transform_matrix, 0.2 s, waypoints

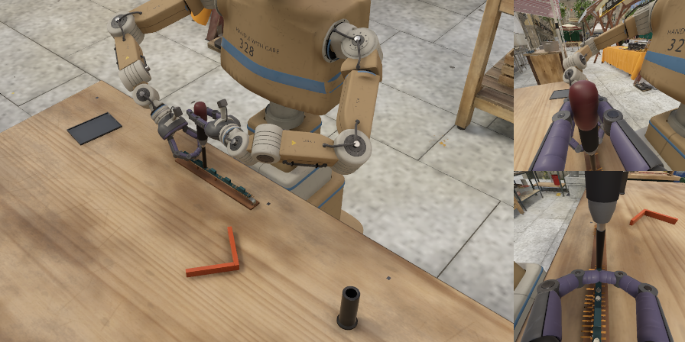R 371 -19 57, 0 87 -50, 100 0 0, 0, tips 0 -6 130, 0 5 130. L 349 2 220, -32 -94 -14, -95 32 1, 13, tips 0 -7 150, 0 -37 157. Base. Camera 1220 992 1178, -55 -50 -67, -67 74 -1
right matrix: 0.002 1.000 0.001 0.371 0.500 -0.002 0.866 -0.019 0.866 -0.001 -0.500 0.057; gripper: 0.000; thumb: 0.000 -0.006 0.130; index: 0.000 0.005 0.130
left matrix: -0.038 -0.948 -0.317 0.349 -0.130 0.319 -0.939 0.002 0.991 0.006 -0.135 0.220; gripper: 0.013; thumb: 0.000 -0.007 0.150; index: 0.000 -0.037 0.157
base: 0.000 0.000 0.000

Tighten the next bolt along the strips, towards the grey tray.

right matrix: 0.002 1.000 0.001 0.372 0.500 -0.002 0.866 -0.019 0.866 -0.001 -0.500 0.056; thumb: 0.000 -0.005 0.128; index: 0.000 0.000 0.127
left matrix: -0.034 -0.948 -0.317 0.348 -0.134 0.319 -0.938 0.002 0.990 0.010 -0.138 0.213; gripper: 0.000; thumb: 0.008 -0.059 0.107; index: -0.008 0.025 0.140
